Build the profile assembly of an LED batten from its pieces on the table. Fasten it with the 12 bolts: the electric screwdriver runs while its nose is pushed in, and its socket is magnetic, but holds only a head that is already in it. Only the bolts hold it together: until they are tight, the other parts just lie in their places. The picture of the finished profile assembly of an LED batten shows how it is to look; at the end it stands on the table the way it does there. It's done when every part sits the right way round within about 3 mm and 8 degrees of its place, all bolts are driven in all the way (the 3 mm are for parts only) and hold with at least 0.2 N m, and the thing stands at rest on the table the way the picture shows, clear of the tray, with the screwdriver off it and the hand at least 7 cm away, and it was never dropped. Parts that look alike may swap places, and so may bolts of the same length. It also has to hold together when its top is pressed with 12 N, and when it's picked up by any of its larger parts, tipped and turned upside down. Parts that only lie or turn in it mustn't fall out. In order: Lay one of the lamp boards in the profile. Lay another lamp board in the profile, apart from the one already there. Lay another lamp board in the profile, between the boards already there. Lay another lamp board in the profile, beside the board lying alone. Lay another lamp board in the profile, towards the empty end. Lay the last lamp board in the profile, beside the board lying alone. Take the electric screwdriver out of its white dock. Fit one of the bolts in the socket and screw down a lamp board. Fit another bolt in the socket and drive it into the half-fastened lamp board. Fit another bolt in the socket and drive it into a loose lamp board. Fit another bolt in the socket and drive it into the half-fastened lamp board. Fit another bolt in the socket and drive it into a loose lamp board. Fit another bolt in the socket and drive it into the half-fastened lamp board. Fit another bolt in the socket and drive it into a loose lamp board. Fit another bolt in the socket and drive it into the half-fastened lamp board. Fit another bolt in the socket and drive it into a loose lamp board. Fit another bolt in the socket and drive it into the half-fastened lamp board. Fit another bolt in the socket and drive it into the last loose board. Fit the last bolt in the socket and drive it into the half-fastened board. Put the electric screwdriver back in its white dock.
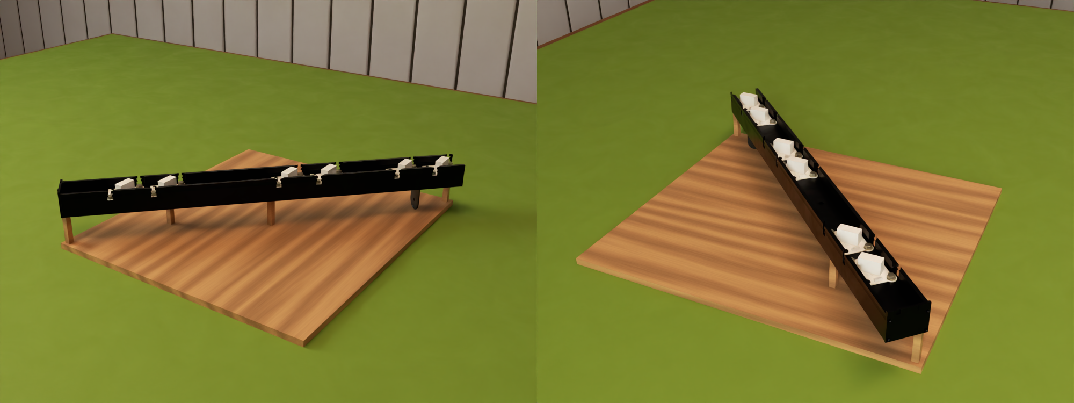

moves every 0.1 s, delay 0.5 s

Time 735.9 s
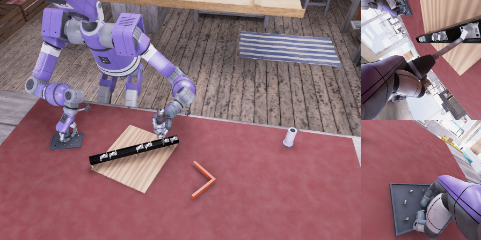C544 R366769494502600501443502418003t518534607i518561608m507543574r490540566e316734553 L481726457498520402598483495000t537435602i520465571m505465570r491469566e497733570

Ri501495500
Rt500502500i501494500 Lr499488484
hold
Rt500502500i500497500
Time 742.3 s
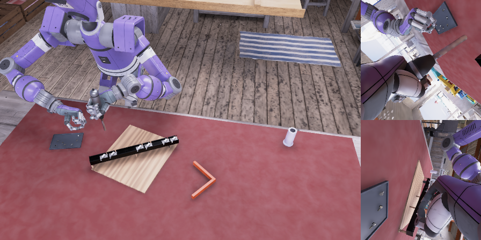C544 R382748488539546420590500544000t518539607i519551608m507545565r490542557e288712562 L407708468464514408589477461000t537435602i520465571m506465570r491469566e488733547

L500527496509501514500
L505527496508500514500
L506522497507500511500
L505515498505500508500r499488484
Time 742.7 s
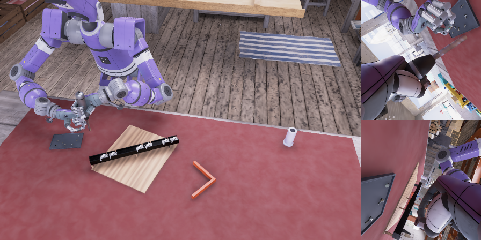C544 R383749487552526419584500554000t518539606i519551608m507545565r490542557e293726569 L390711468454518413587488452000t536435602i520465571m506465570r491469566e477736540

L503508499503500504500
hold
L501500500
Li503493483
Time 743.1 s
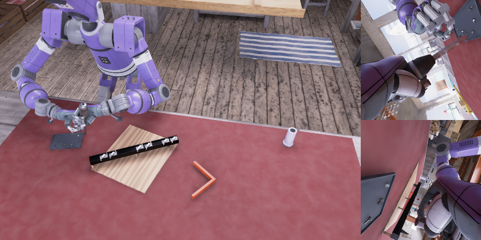C544 R384749487553525419584500555000t518539606i519551608m507545565r490542557e294727570 L390722466449518416586511450000t536435602i520465571m506465570r491469566e474743547

hold
hold
Lm500492486
hold
Lr498489484
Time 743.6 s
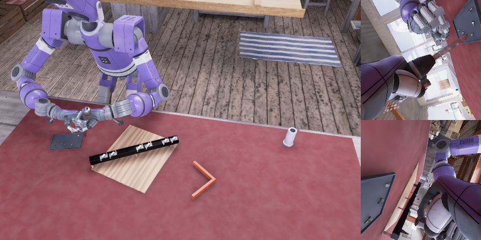C544 R384749487553525419584500555000t518539606i519551608m507545565r490542557e294727570 L391725466448518417585518450000t536435602i520465571m506465570r491469566e473745550

Li502493483
hold
hold
hold
hold
hold
Lr499488484
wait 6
Lt498493496
hold
Lr500488484
hold
hold
Li501492483
hold
hold
L499498501r499488484
L497496502500501497500
Rt500503499 L495492503498502495500
L491487505496503492500t497493496
L487482507495503489500
Ri501495496 L486480508494503488500
L486481508494504489500i502493483
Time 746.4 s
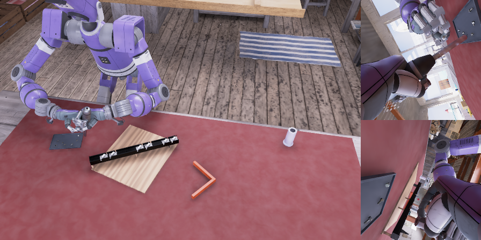C544 R384749487553525419584500555000t518539606i519551608m507545565r490542557e294727570 L391725466448518417585517450000t537435602i519464571m505465570r491469566e473745550

L486482509495505490500r498488484
L485486510498506493500
L484494510503506498500
L486501509506506503500
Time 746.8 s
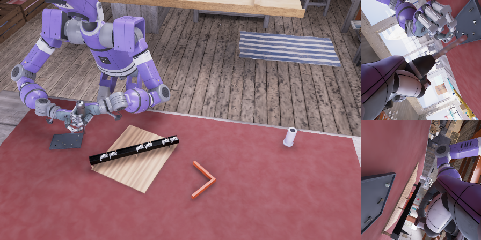C544 R384749487553525419584500555000t518539607i519551608m507545565r490542557e294727570 L386719468447519417584502446000t537435602i519464571m505465570r491469566e474741545

L490503506506505504500
L495502503504503502500
hold
L500500501r499488484
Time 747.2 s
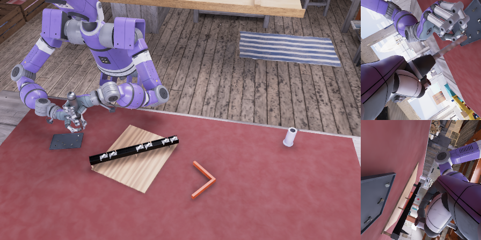C544 R384749487553525419584500555000t518539607i519551608m507545565r490542557e294727570 L379713472443520420579489440000t537435602i520465571m505465570r491469566e472736536

L500500501501500500500
hold
L500499500
hold
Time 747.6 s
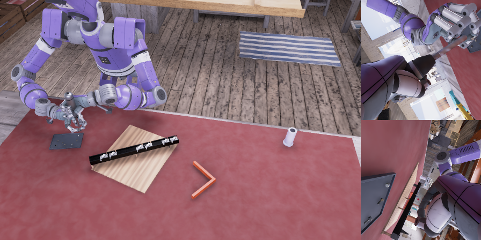C544 R384749487553525419584500555000t518539607i519551608m507545565r490542557e294727570 L375714475438523425576496435000t537435602i520465571m505465570r491469566e470737535

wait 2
Lm500492487
hold
Lr500488484
hold
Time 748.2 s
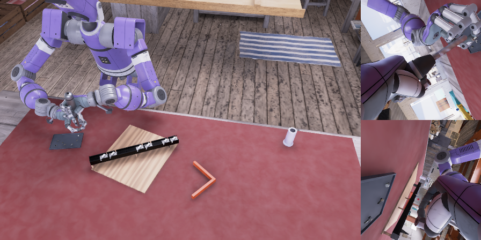C544 R384749487553525419584500555000t518539607i519551608m507545565r490542557e294727570 L375714475437523425576497435000t537435602i520465571m505465570r491469566e470737535

Li503493483
hold
hold
hold
Lr499488484
hold
hold
Li502493483
hold
hold
Lr498488484
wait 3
L501499500498497498500
L502499500496493497500
L503499500495492496500
L502500500495492496500r499488484e497506506
L501501500497494498500
L499502501t496493495
L498502500i501493483
L498502500501500499500
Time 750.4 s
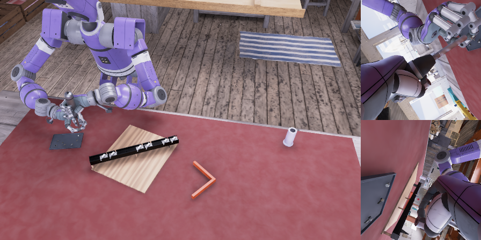C544 R384749487553525419584500555000t518539607i519551608m507545565r490542557e294727570 L376714475442521422579493439000t537435602i520465571m505465570r491469566e470738536

R500499500 Lt497493496
L498500500
L498500500
L499500500
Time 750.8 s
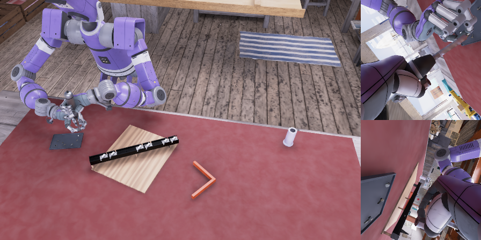C544 R384749487553525419584500555000t518539607i519551608m507545565r490542557e294727570 L376714474449518416584487447000t537435602i520465571m505465570r491469566e469740538

L499500500t497493497m501492486
L499501500
Li502493483
L500500499r500488484
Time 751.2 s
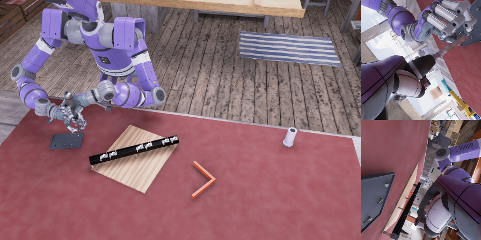C544 R384748487553525419584500555000t518539607i519551608m507545565r490542557e294727570 L376715474449518416584487447000t536434601i519464571m505465570r491469566e468740538

L501499499
L502499500
L502499501t498493495
L501500502
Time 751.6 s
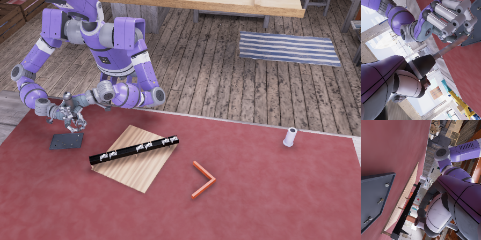C544 R384748487553525419584500555000t518539607i519551608m507545565r490542557e294727570 L375715474449519416583487446000t536435603i519464571m506465570r491469566e468740538

L499500502
L498500501
L498500500m500492486r499488484
L498500499
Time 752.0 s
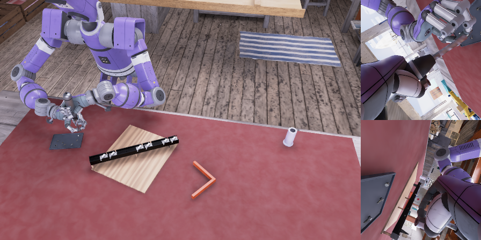C544 R384748487553525419584500555000t518539607i519551608m507545565r490542557e294727570 L375716474449519416583487446000t536435603i519464571m506465570r491469566e468740538

L500500499
hold
L501499500i502492484
L501498500
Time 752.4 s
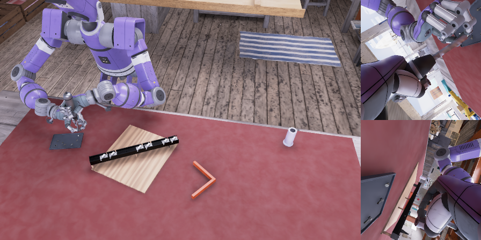C544 R384748487553525419584500555000t518539607i519551608m507545565r490542557e294727570 L375716475449518416584487447000t537435602i520464571m506465570r491469566e468740538

L501497500
L500496500r498488485
L500494500
L500493500
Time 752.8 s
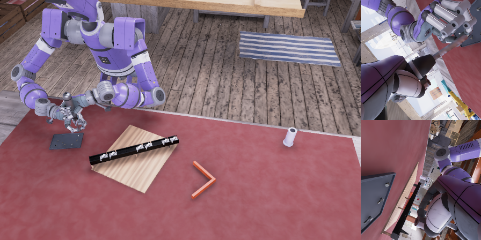C544 R384748487553525419584500555000t518539607i519551608m507545565r490542557e294727570 L375716474449519416583487446000t537435602i520465571m505465570r491470566e468740538

R500501500t500504498i500497498 L501493499
L501493500
hold
L500498500r499488486
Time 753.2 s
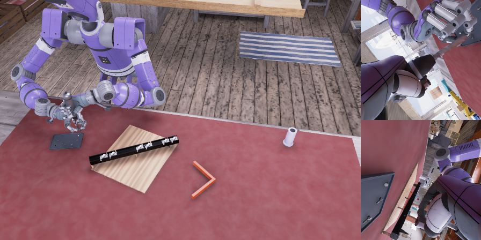C544 R384748487553525419584500555000t518539606i519551608m507545565r490542557e294727570 L375715474449519416584487447000t537435602i520465571m505465570r491470566e468740538

hold
hold
hold
hold
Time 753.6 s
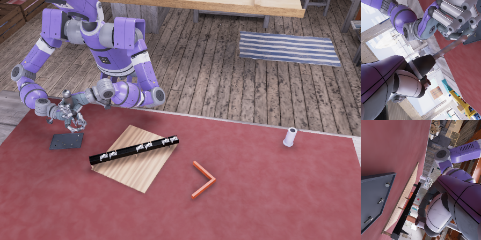C544 R384749487553525419584500555000t518540606i519550607m507545565r490542557e294727570 L375712474449519416584487447000t537435602i520465571m505465570r491470566e468739536

hold
hold
hold
hold
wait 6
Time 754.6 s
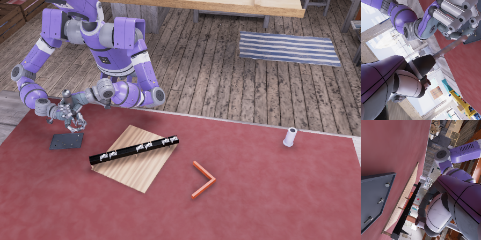C544 R384749487553525419584500555000t518540606i519550607m507545565r490542557e294727570 L375712474449518416584487447000t537435602i520465571m505465570r491469566e468739536

hold
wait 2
Li502492485
hold
Lr500488486
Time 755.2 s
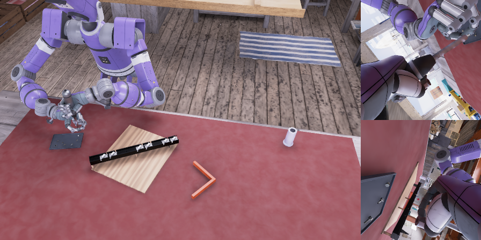C544 R384749487553525419584500555000t518540606i519550607m507545565r490542557e294727570 L375712474449518416584487447000t537435602i520465571m505465570r491469566e468739536

hold
hold
Lr499488486
hold
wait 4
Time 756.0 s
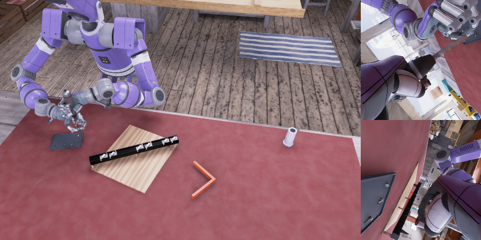C544 R384749487553525419584500555000t518540606i519550607m507545565r490542557e294727570 L375712474449518416584487447000t537435602i520465571m505465570r491469566e468739536

hold
hold
hold
Lr498488486
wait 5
Lr499488486
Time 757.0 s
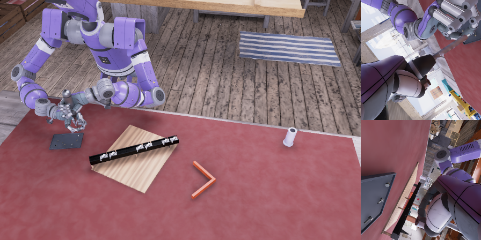C544 R384749487553525419584500555000t518540606i519550607m507545565r490542557e294727570 L375712474449518416584487447000t537435602i520465571m505465570r491469566e468739536

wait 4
Lm500493485
hold
hold
hold
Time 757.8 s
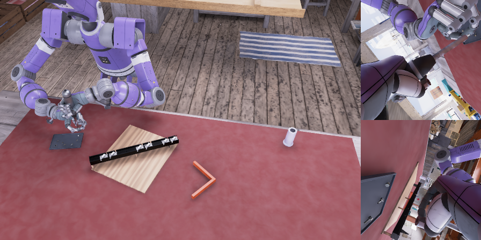C544 R384749487553525419584500555000t518540606i519550607m507545565r490542557e294727570 L375712474449518416584487447000t537435602i520465571m505465570r491469566e468739536

hold
hold
Lm501493485
hold
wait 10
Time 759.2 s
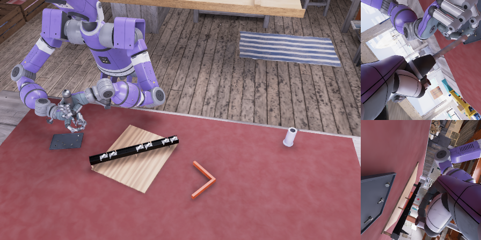C544 R384749487553525419584500555000t518540606i519550607m507545565r490542557e294727570 L375712474449518416584487447000t537435602i520465571m506465570r491469566e468739536

hold
Lm500493485
Lr500488486
hold
Lt497493496
Lr499488486
hold
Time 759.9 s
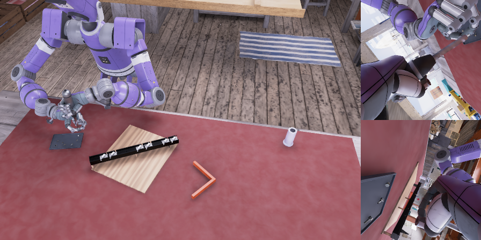C544 R384749487553525419584500555000t518540606i519550607m507545565r490542557e294727570 L375712474449518416584487447000t537435602i520465571m506465570r491469566e468739536

hold
hold
hold
hold
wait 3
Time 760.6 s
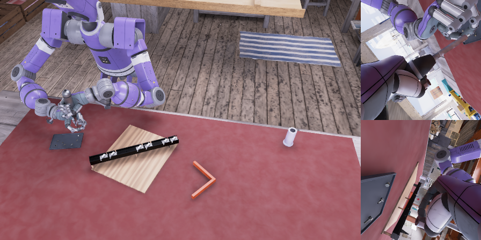C544 R384749487553525419584500555000t518540606i519550607m507545565r490542557e294727570 L375712474449518416584487447000t536435602i520465571m505465570r491469566e468739536

Lr498488486
hold
hold
Lm501493485
hold
hold
Lr499488486
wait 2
Rt500503499i500498499 L500496501
Rt500499499i500503500m500499503r500499503 L501490501
R497500502t500495500i499508500m499499504r500499505 L509487499501499500500
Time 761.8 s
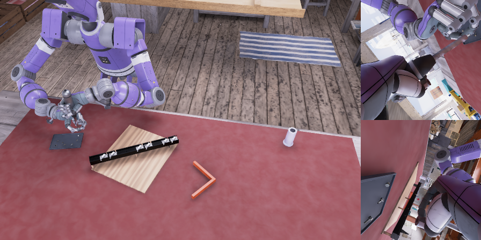C544 R384749487553525419584500555000t518540606i519550607m507545565r490542557e294727570 L375712474449518416584487447000t536435602i520465571m506465570r491469566e468739536

R492499505t500494501i499510501m499499508r500499506 L523491497501496499500
R487499507503501502500t500495501i499507501r500499506 L536496496500493499500e522499513
R480499507507505506500m500500505 L546500495500491499500
R478497504512510509500 L548503495501491499500
R481496499516513510500 L547503495501491499500
R483496496519514511500 L547503494500490499500m500493485e526496525
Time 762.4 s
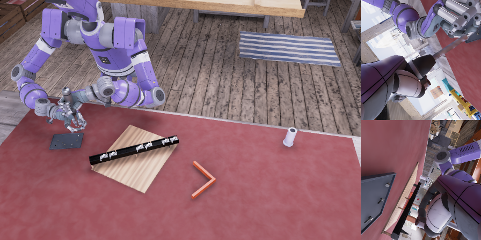C544 R383749488553525419584500555000t518539605i519553607m507544567r490541560e294727570 L377709474450518416584487447000t536435602i520465571m506465570r491469566e469737535

R484495494520515511500 L548503492500490499500
R485495493521516510500 L547504492501490499500
R485496493522517508500 L548504492501490499500
R484497492522517507500 L549504492501490500500e515497526
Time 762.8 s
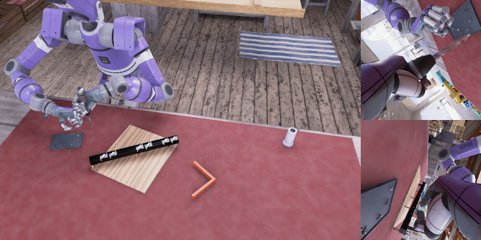C544 R375748490544538418588501548002t518534606i518560608m506543574r490540566e286719572 L396708472460519410589486457000t536435602i520465571m506465570r491469566e481736542

R485497492522516506500 L549504493500490500500
R485498492523517505500t500496501i499504500 L550505493501490499500t498493496
R487501492523517503500t500490501i499509500 L549505493501490499500
R488504492522517502500t499486501i498514499 L545505494501491499500
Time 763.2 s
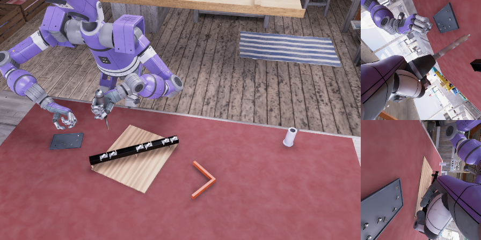C544 R367747488518566427596505528002t518534606i518560608m506543574r490540566e282704564 L417710468474519405595485471000t536435602i520465571m505465570r491469566e492733554

R489507492522517501500t498483504i498516503e512493481 L539505495501493499500e501503513
R490510493522516500500t496484510i498517512 L531507496500495499500
R490513493522517499500t498485514i499516517 L525511496
R491513494519516498500t501490512 L519512497501498500500
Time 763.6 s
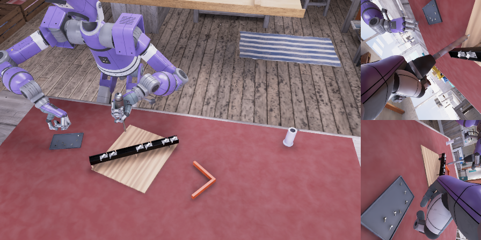C544 R359747486495587452599508505004t518533607i518561608m506543574r490540566e285699556 L439712465488519403598485485000t536435602i520465571m505465570r491469566e498731565

R492511495515512498500i500504505 L514509498
R495507497510508499500 L509506500
R498503499t501498501 Lr500488486
L501500500t497493495
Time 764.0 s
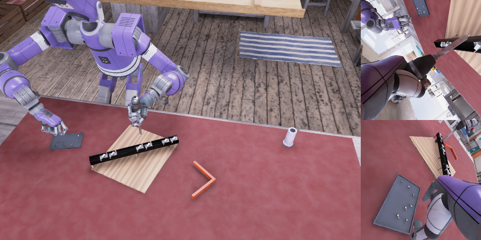C544 R354751484486598487598512483033t516514612i515581613m506543574r490540566e291697548 L457715463498518402599484495000t537435602i520465571m505465570r491469566e499731571

Rt498499500
Lr499488486
hold
hold
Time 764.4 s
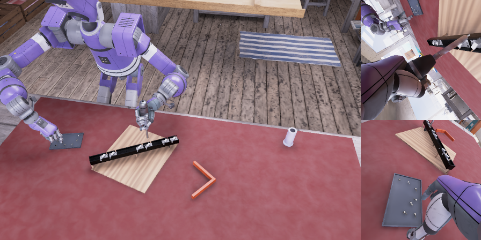C544 R351756482489598513594515468048t516504624i515591626m506543574r490540566e296699544 L464719462499518402599484496000t537435602i520465571m505465570r491469566e498732573

hold
hold
Lt498494497
hold
hold
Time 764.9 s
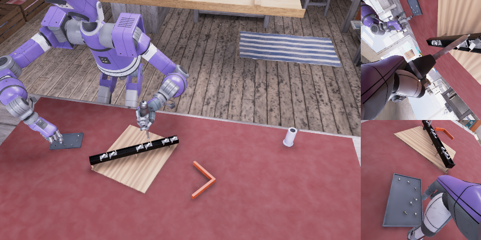C544 R351756482488598513593515468049t515503625i515591626m506543574r490540566e296699544 L464719462499518402599484496000t536434601i520465571m505465570r491469566e498732573

Lm501493484
Li502492486r498488486
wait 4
Lr499488486
hold
hold
L501500498502500501500t497493496
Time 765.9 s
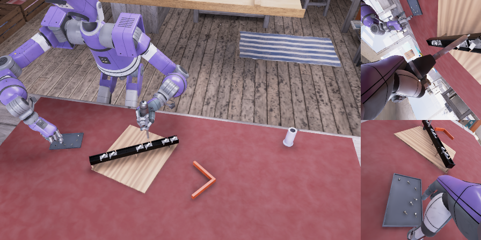C544 R351756482488598513593515468049t515503625i515591626m506543574r490540566e296699544 L464719462499518402599484496000t537435602i520464571m506465570r491469566e498732573

L502500496
L503500495502500501500i502492485m500493485
L503500496503500500500
L503500496503500500500
L503501495
L503501495502500501500
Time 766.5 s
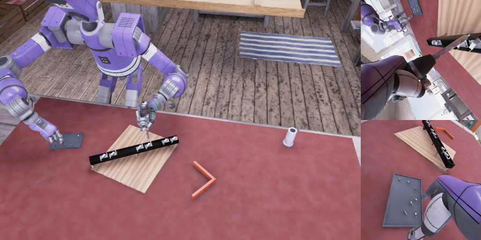C544 R351756482488598513593515468049t515503625i515591626m506543574r490540566e296699544 L464719461499519402599485496000t537435602i520464571m506465570r491469566e498732573

L504500496
L504500496502500500500
L503500496503500501500
L503500496503500501500
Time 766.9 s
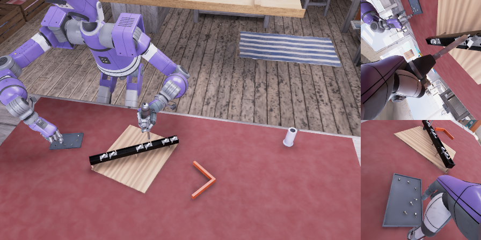C544 R351756482488598513593515468049t515503625i515591626m506543574r490540566e296699544 L466720459499522402599486496000t536435602i520464571m505465570r491469566e499731571

L502501496
L501503497502500500500
L500504499503500501500m501493485
L500504500
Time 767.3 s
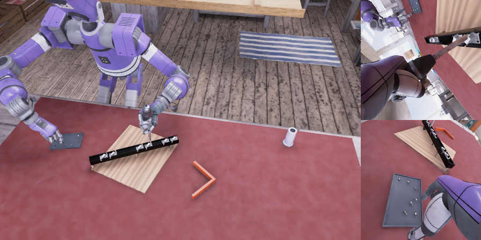C544 R351756482488598513593515468049t515503625i515591626m506543574r490540566e296699544 L467720457499524403599487496000t536435602i520464571m505465570r491469566e500730569

L500504500t497494496
L500504500
L500504500
L500503501
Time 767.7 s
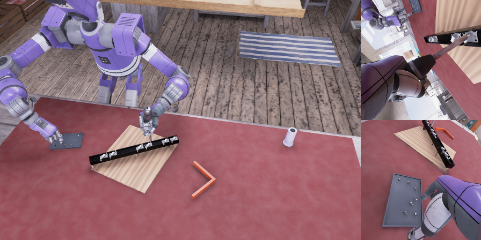C544 R351756482488598513593515468049t515503625i515591626m506543574r490540566e296699544 L468722455499526404599488495000t536435602i520464571m505465570r491469566e500729567

L500502501
L500501502500500499500
L499500503499500499500
L498499504497500499500
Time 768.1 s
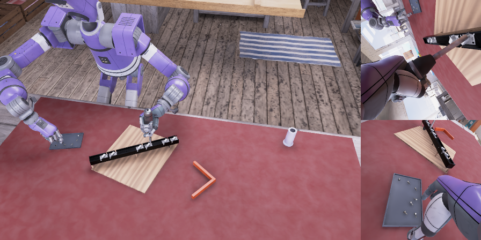C544 R351756482488598513593515468049t515503625i515591626m506543574r490540566e296699544 L468724455499527404599488495000t536435601i520464571m506465570r491469566e500730567

L498499505496500499500m500493485
L499499505497500499500
L499499504498500499500r500488486
L499500503498500499500
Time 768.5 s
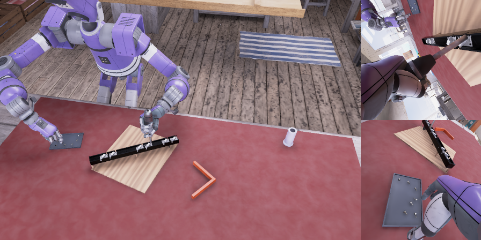C544 R351756482488598513593515468049t515503625i515591626m506543574r490540566e296699544 L468725456499526404599487495000t536435601i520464571m506465570r491469566e499730568

Lt498493497
L500499500501500500500r499488486
Lt498493496
hold
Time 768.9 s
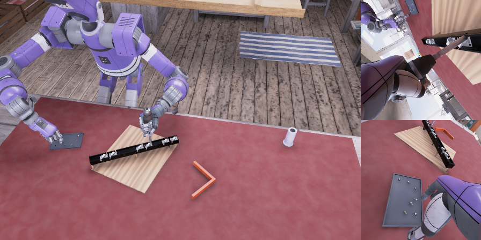C544 R351756482488598513593515468049t515503625i515591626m506543574r490540566e296699544 L468725458499521402599486496000t536435601i520464571m505465570r491469566e498733571

hold
hold
hold
hold
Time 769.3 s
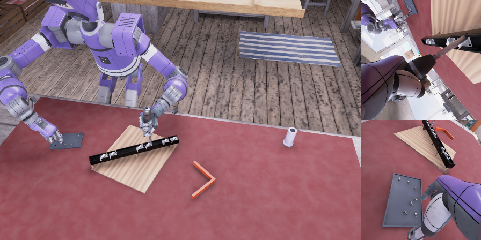C544 R351756482488598513593515468049t515503625i515591626m506543574r490540566e296699544 L467724458499519402599485496000t537435603i520464571m505465570r491469566e497733571

hold
hold
hold
Lr498488486
hold
Lm501493485
hold
L500499501
L500498501
L500498500
L501500500r499488486
L501501500
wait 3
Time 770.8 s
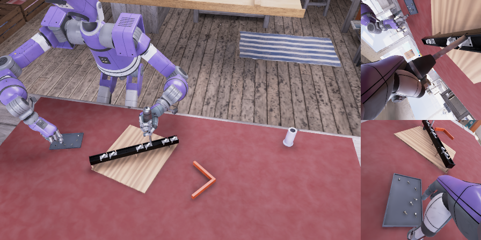C544 R351756482488598513593515468049t515503625i515591626m506543574r490540566e296699544 L467724458499519402599485496000t537435602i520464571m506465570r491469566e497733571

Lm500493485
hold
Lt497493495
hold
hold
Lt497493496
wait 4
Li501492484
hold
Lt498493497
hold
hold
Lm501493485
Lr500488486
hold
